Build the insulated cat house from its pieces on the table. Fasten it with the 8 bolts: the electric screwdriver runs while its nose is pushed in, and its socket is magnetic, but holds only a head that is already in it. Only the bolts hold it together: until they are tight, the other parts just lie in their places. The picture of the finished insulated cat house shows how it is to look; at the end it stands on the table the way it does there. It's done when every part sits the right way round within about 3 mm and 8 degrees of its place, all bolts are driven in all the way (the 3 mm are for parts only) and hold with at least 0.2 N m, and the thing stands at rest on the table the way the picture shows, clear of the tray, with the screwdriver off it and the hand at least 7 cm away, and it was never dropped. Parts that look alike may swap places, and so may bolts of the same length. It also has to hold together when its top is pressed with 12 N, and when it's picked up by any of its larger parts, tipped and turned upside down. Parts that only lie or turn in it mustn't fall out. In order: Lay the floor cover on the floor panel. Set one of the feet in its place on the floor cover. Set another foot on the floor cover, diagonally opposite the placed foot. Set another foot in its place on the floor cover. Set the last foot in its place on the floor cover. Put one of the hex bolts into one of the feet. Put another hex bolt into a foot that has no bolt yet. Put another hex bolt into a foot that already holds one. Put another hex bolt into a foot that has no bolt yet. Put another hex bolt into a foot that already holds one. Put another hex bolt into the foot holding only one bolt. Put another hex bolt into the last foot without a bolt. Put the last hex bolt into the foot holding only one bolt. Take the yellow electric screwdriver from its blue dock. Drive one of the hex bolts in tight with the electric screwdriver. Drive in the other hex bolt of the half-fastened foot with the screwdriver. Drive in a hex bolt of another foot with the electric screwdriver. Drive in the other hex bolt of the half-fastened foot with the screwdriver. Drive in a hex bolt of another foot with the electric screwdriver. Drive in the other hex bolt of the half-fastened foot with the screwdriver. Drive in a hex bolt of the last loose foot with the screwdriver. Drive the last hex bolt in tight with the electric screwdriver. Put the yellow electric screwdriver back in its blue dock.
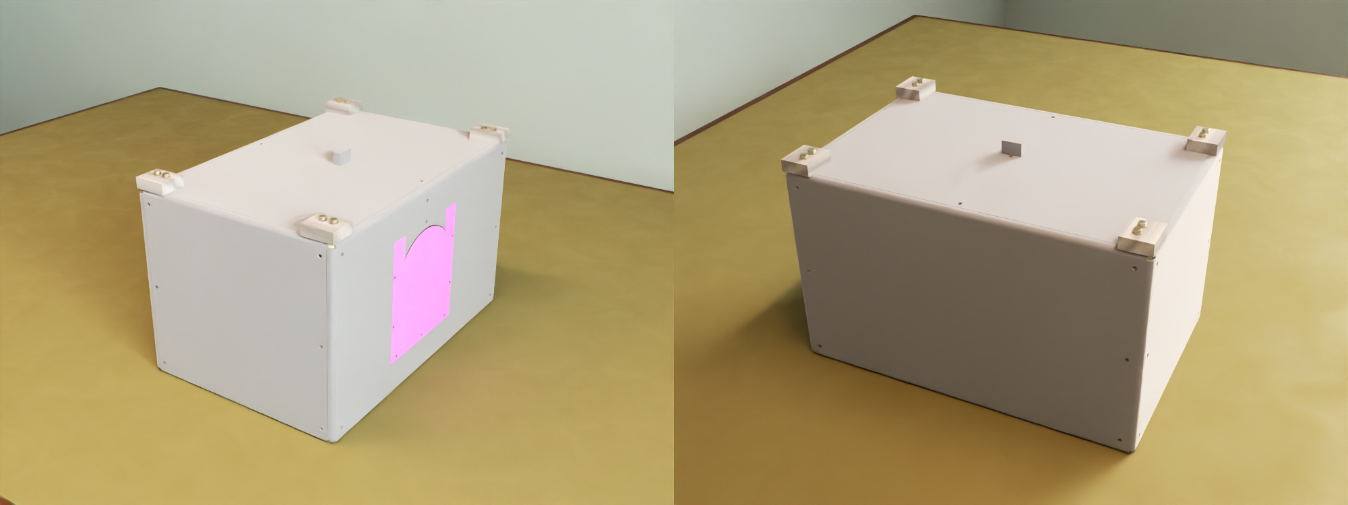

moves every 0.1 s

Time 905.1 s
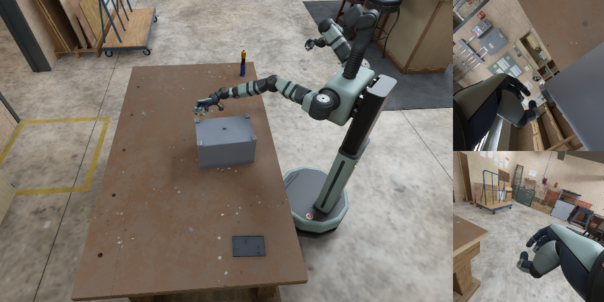C548 R643750714442581513494480598005t514526591i515552592m505536562r492534555e645679642 L465757544472526408596507473005t515473590i515448591m506463562r491466555e568720565

hold
hold
hold
hold
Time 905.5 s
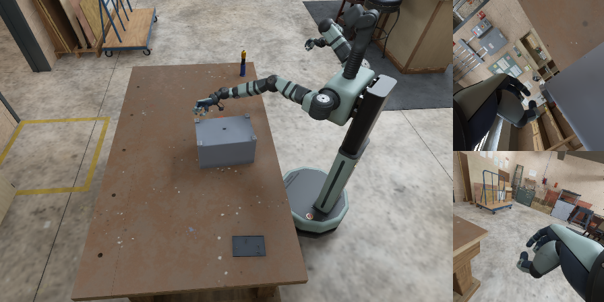C548 R643750714442581513494480598005t514526591i515552592m505536562r492534555e645679642 L465757544472526408596507473005t515473590i515448591m506463562r491466555e568720565

hold
hold
hold
hold
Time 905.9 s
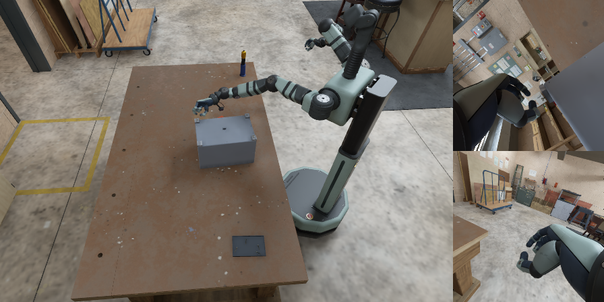C548 R643750714442581513494480598005t514526591i515552592m505536562r492534555e645679642 L465757544472526408596507473005t515473590i515448591m506463562r491466555e568720565

hold
hold
hold
hold
